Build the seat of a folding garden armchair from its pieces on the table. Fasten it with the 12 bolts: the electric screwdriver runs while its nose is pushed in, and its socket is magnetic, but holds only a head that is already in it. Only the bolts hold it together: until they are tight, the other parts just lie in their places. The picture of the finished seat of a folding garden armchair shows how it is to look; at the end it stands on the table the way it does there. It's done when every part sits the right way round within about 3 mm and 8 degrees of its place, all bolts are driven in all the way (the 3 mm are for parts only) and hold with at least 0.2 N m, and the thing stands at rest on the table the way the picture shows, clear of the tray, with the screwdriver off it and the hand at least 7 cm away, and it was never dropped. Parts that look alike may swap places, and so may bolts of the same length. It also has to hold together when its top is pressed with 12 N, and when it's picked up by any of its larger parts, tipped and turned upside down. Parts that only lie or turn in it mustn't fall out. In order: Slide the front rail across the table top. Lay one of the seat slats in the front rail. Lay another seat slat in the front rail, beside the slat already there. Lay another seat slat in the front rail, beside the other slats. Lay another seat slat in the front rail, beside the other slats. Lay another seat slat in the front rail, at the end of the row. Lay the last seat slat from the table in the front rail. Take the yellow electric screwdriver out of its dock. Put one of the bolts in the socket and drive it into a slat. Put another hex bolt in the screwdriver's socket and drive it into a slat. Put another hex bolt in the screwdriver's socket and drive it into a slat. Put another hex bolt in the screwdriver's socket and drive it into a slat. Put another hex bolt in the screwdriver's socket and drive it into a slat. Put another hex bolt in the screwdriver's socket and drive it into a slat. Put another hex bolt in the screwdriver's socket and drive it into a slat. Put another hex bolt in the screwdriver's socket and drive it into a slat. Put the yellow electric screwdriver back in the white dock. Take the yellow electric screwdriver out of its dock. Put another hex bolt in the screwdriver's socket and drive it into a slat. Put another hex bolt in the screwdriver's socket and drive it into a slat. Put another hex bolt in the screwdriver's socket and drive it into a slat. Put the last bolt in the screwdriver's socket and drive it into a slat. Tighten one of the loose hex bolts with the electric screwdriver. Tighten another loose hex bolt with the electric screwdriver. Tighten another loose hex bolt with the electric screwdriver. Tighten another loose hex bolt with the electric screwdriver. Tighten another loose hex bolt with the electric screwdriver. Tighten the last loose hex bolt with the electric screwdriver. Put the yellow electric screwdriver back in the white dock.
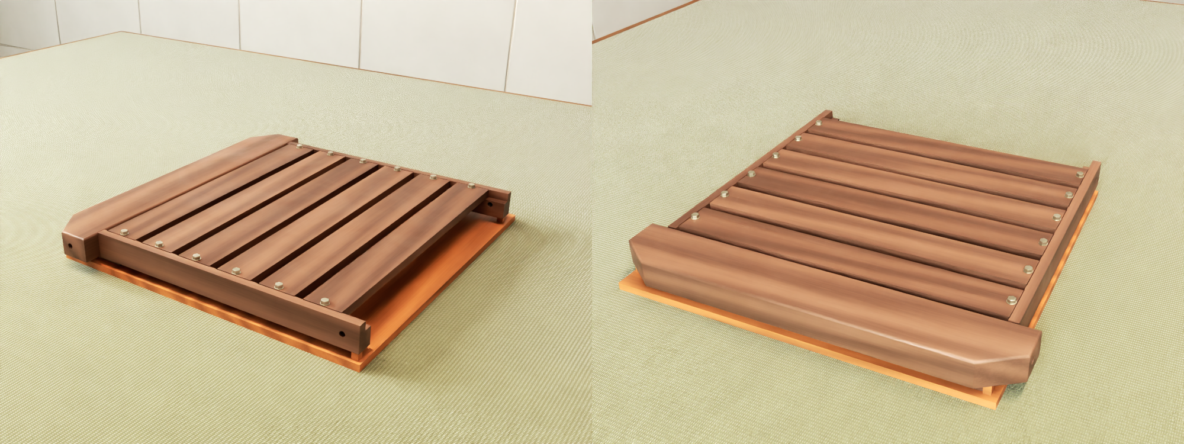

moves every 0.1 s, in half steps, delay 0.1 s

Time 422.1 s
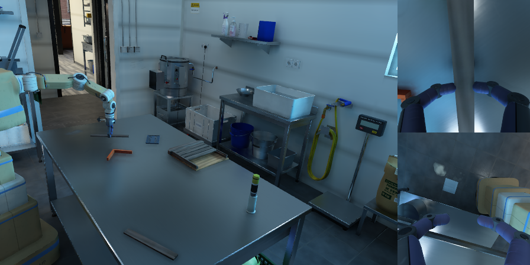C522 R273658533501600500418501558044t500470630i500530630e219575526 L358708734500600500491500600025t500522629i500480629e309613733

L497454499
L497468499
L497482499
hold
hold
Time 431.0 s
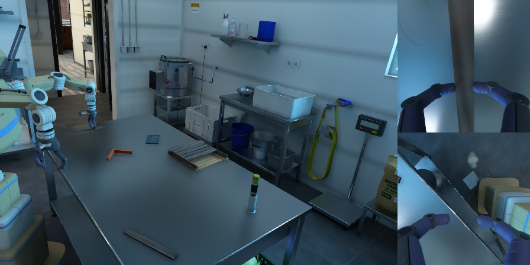C522 R358658522501600500400501506044t500470630i500530630e317575486 L325699737499600499440500580025t500522630i500480629e282609711

B519464538
B523456546
B526450553
B529445559
B531442561
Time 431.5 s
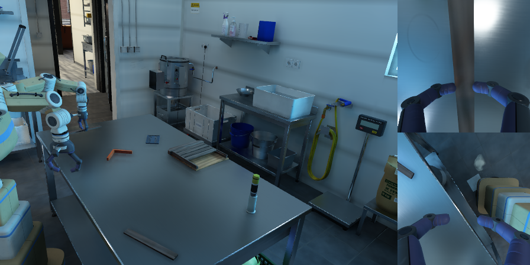C522 R376658518501600501400501491044t500470630i500530630e339575477 L311698726499600499429500570025t500522630i500480629e273609694

B533439565
B535436568
B534436567
B533439564
B532441563
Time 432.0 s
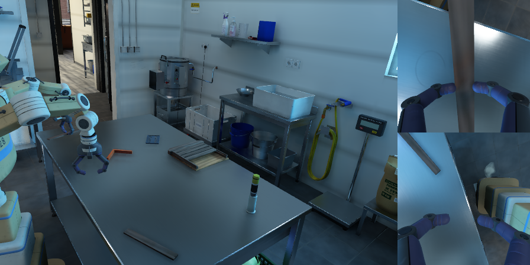C522 R404659517500600501405501468044t500470630i500530630e378575470 L293698705500600499415500552025t500522630i500480629e263609665

B529445558
B526450553
B523456546
B519464538
B515471531
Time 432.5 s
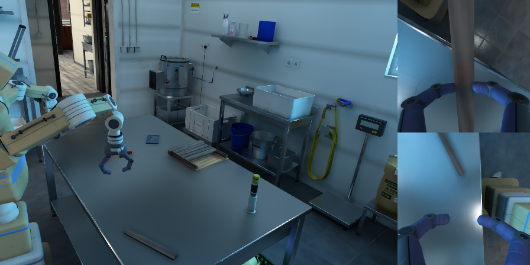C522 R428659523500600501414501450044t500470630i500530630e411575471 L280698683500600499406500533025t500522630i500480629e259609639

B511479523
B506488512
hold
hold
hold
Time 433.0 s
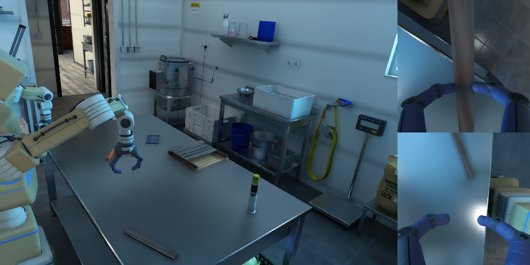C522 R435659526500600501417501444044t500470630i500530630e423575473 L277698676500600499404500527025t500522630i500480629e259609630

Li500514494
hold
hold
Li500514493
hold
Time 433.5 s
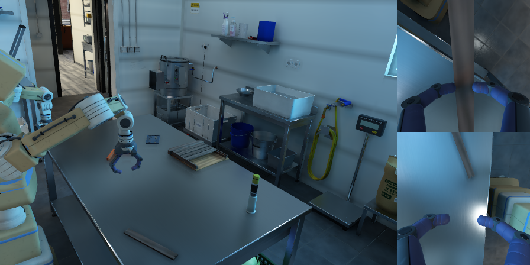C522 R435658526500600501417501444044t500470630i500530630e423575473 L277698676500600499404500527025t500522630i500480630e259609630

hold
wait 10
R505508490500498500500 L500492496
R517524478500492500500 L500486496
R530546462500488500500 L500486496
R542564450500484500500 L500490496
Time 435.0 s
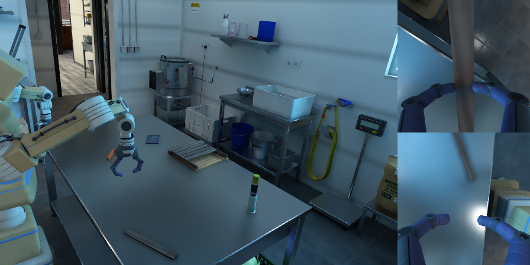C522 R437662524500600501420501441044t500470630i500530630e424576472 L277697676500600499404500527025t500522630i500480630e259609630

R549576443500480500500 Lt500491495
R553580438502478499500e534556464
R551576439502478499500e534564460
R547576437502478499500
R547578437500478500500e522564467
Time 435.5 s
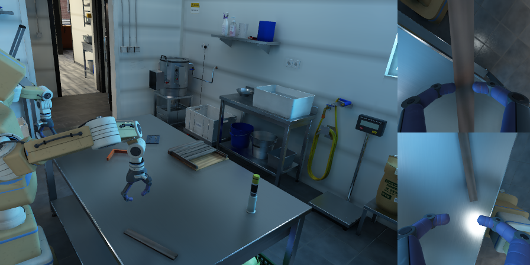C522 R450682509499600501432500427044t500470630i500530630e432588462 L277697676500600499404500527025t500522630i500480630e259609630

R550578440499478498500
R547578444501480497500e512564478
R545578448502482499500 Le508496502
R534576457502486499500e506560494
R522570472501492497500 Le509494504
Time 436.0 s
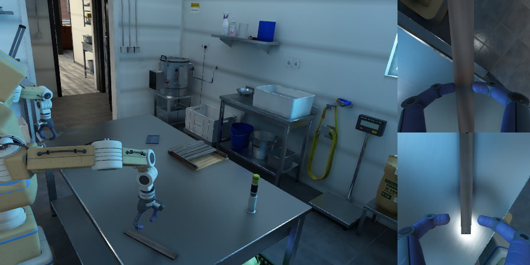C522 R463703495499600501446500416044t500470630i500530630e437604455 L277697676500600499404500527025t500522630i500480630e259609630

R510570479501496497500
R504558491
R501532497
hold
hold
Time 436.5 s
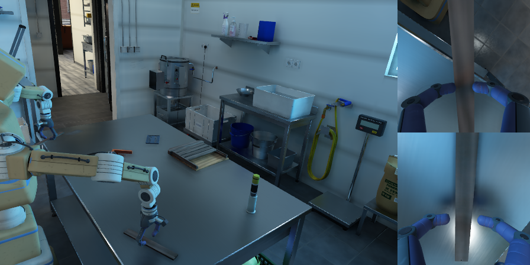C522 R465718491500600501449501414044t500470630i500530630e436616456 L277697676500600499404500527025t500522630i500480630e259609630

hold
R501498497
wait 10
R498500497
R497506499
R497514499t500503500i500498500
